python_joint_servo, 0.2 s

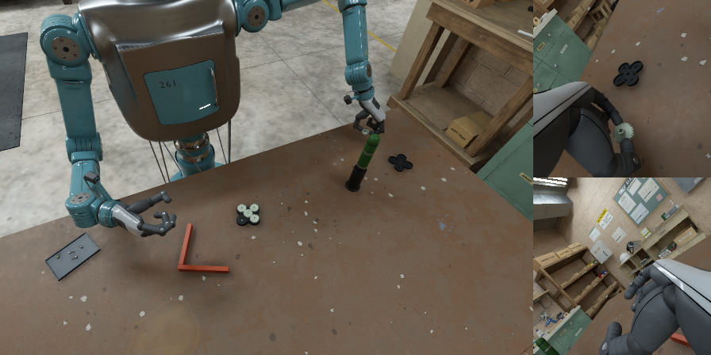R joints 13 17 1 102 100 -51 11, 505 -129 190, 0 100 0, 99 0 13, 25, tips 17 19 107, 16 75 107, 6 44 74. L joints 12 104 -47 109 40 -31 99, 375 563 47, -1 -11 -99, -73 -68 9, 12, tips 17 -28 107, 18 -65 107, 7 -44 65. Torso joints 259. Base. Camera 893 -102 744, -54 28 -79, 43 90 3
right.servo_j([0.235, 0.291, 0.022, 1.787, 1.746, -0.891, 0.194])
right.gripper.move(0.025)
right.move_thumb(0.017, 0.019, 0.107)
right.move_index(0.016, 0.075, 0.107)
right.move_middle(0.006, 0.044, 0.074)
left.servo_j([0.202, 1.820, -0.817, 1.906, 0.692, -0.548, 1.722])
left.gripper.move(0.012)
left.move_thumb(0.017, -0.028, 0.107)
left.move_index(0.018, -0.065, 0.107)
left.move_middle(0.007, -0.044, 0.065)
torso.move(0.259)
base.move(0.000, 0.000, 0.000)

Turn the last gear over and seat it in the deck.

right.servo_j([0.255, 0.210, 0.007, 1.741, 1.824, -0.896, -0.059])
right.move_thumb(0.017, 0.020, 0.107)
right.move_middle(0.006, 0.043, 0.074)
left.servo_j([0.171, 1.836, -0.691, 1.968, 0.953, -0.582, 1.601])
left.gripper.move(0.000)
left.move_thumb(0.018, -0.031, 0.105)
left.move_index(0.018, -0.062, 0.106)
torso.move(0.254)
